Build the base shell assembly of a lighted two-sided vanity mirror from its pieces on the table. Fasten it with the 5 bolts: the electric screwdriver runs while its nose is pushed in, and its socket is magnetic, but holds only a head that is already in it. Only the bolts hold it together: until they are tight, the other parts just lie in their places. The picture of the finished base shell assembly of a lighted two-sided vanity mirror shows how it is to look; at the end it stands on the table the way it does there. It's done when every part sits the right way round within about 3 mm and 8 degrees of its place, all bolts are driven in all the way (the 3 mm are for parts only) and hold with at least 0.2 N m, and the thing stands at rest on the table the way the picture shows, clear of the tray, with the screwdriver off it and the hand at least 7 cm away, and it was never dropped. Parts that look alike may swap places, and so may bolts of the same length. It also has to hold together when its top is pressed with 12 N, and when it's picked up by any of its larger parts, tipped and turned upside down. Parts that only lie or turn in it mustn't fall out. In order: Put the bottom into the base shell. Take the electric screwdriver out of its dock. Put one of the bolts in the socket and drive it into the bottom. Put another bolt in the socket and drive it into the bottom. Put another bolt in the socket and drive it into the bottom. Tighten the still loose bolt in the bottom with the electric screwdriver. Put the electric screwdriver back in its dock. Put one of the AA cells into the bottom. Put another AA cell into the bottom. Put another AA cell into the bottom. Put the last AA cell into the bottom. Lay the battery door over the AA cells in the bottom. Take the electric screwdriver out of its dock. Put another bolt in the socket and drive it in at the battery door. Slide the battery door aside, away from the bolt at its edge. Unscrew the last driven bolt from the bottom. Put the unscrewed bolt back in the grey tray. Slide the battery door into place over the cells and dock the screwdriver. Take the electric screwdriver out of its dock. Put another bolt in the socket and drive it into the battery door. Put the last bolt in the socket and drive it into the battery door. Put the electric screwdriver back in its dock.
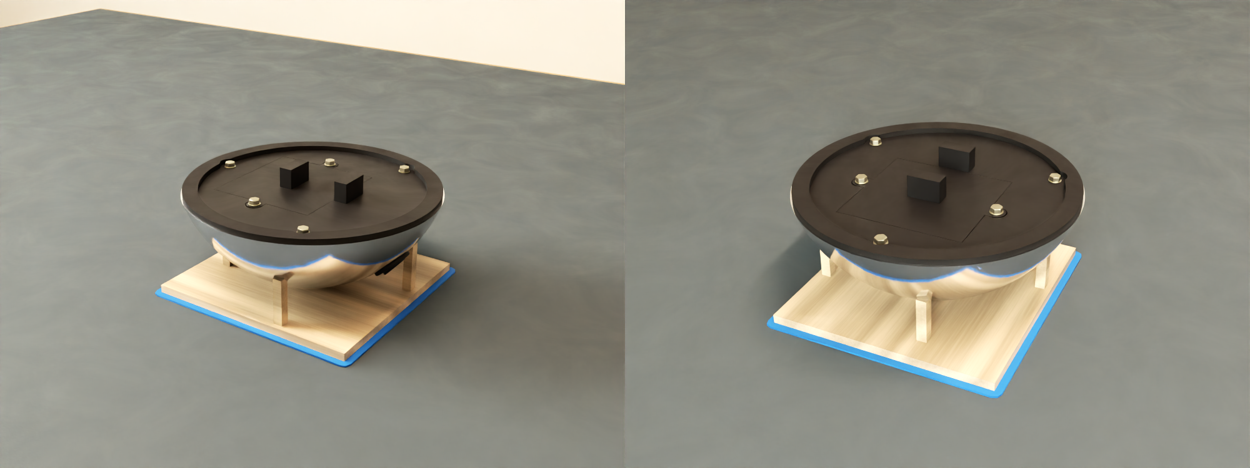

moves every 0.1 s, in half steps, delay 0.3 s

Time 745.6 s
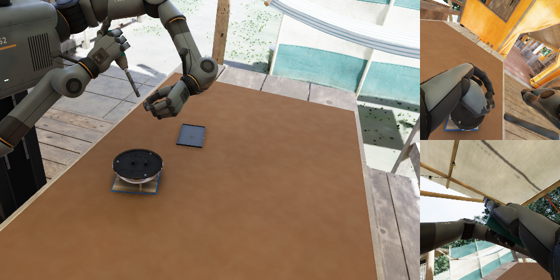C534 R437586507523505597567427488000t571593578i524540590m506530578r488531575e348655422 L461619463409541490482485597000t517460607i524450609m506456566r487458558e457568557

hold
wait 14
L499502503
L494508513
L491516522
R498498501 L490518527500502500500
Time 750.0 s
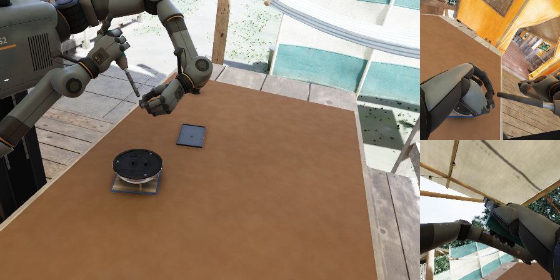C534 R437586508523505597567427488000t571593578i524540590m506530578r488531575e348655422 L456622473409541494486484598000t517460607i524450609m506456566r487458558e455567564

L494496502496506508500
L494496502
hold
L498498501
L498498501
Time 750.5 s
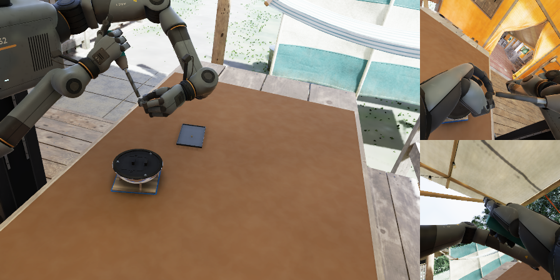C534 R437586507523505597567427488000t571593578i524540590m506530578r488531575e348655422 L456621473404529503500489599000t517460607i524450609m506456566r487458558e458573558

L498498501
hold
hold
L500498500
hold
hold
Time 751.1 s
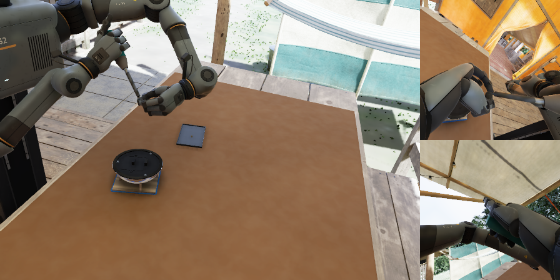C534 R437586508523505597567427488000t571593578i524540590m506530578r488531575e348655422 L455620474404529503499489599000t517460607i524450609m506456566r487458558e458572559

hold
hold
L498498501
hold
hold
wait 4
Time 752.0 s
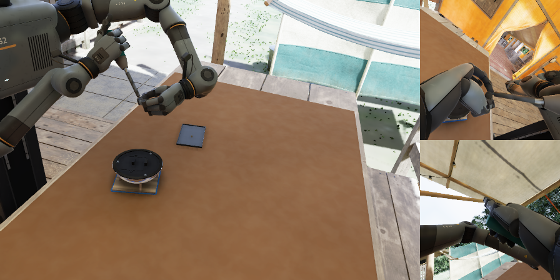C534 R437586508523505597567427488000t571593578i524540590m506530578r488531575e348655422 L455620474404529503499489599000t517460607i524450609m506456566r487458558e458572559

hold
L498500501
hold
L496502501
L496500501499500498500
L498498501498496494500
L498498501497494491500
L498498501497492486500
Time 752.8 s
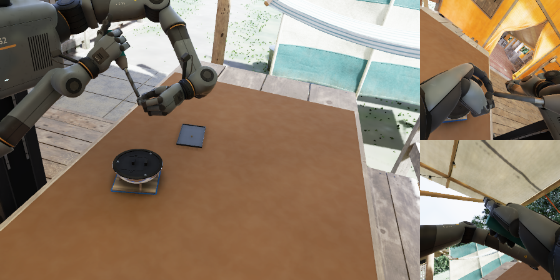C534 R437586508523505597567427488000t571593578i524540590m506530578r488531575e348655422 L455620474404529503500489599000t517460607i524450609m506456566r487458558e458572559

L501496502496490482500
L501494502495490480500
L501494502495490480500
L501494502497492484500
L501498502499494490500
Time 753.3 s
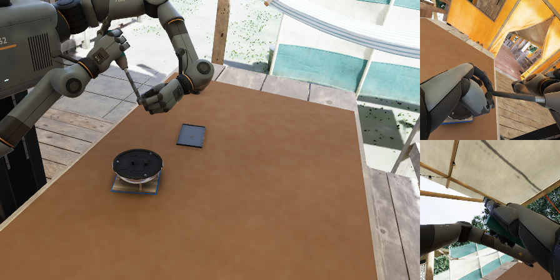C534 R437586508523505597567427488000t571593578i524540590m506530578r488531575e348655422 L455621474408540495492493599000t517460607i524450609m506456566r487458558e456570563

hold
hold
hold
L498498501
hold
hold
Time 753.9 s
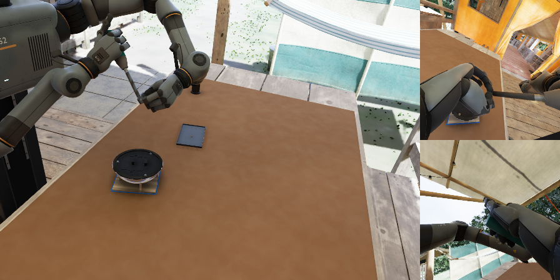C534 R437586508523505597567427488000t571593578i524540590m506530578r488530575e348655422 L455620474413549490486496599000t517460607i524450609m506456566r487458558e454567569

L500498500498498501500
L501500502495494504500
L499500503493488509500
L499500504490482512500
L498500505486480514500
Rr500500495 L498502505483476517500
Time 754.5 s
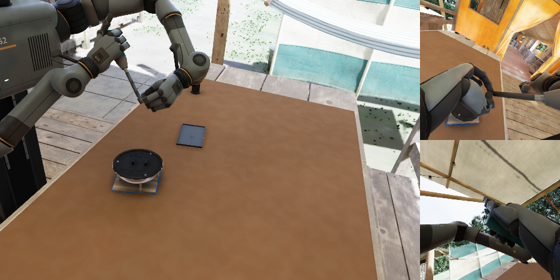C534 R437586507523505597567427488000t571593578i524540590m506530578r488530575e348655422 L455620474413547487484497599000t517460607i524450609m506456566r487458558e454568569

L499502503483476517500
L499500503485478516500
Rr500500494 L497500503486480515500e491508522
Re501496496 L497502503490484512500
L498502501494490506500
